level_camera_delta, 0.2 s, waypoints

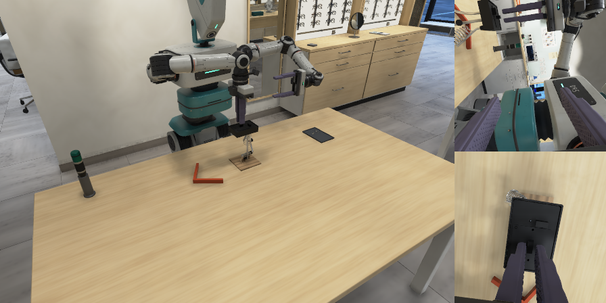R 42 554 1150, 0 100 -1, 49 -1 -87, 14. L 233 508 1427, -91 0 -42, 0 -100 0, 85. Base. Camera 784, -2 53 85, 100 3 0

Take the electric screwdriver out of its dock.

R494479495500500500500 L500500500 B500500500
